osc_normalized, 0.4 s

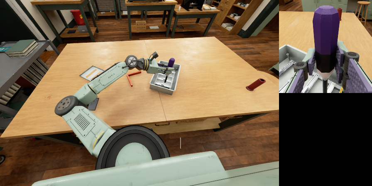R 672 -258 937, 1 -96 -28, -100 -1 0, 30. Base. Head -8 54. Camera 229 -10 1324, 58 -8 -81, -14 -99 0

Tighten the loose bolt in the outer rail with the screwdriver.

[0.192, 0.333, -0.026, 0.006, -0.001, 0.152, 1.00, 0.000, 0.000, 0.000, 0.000, 0.000]
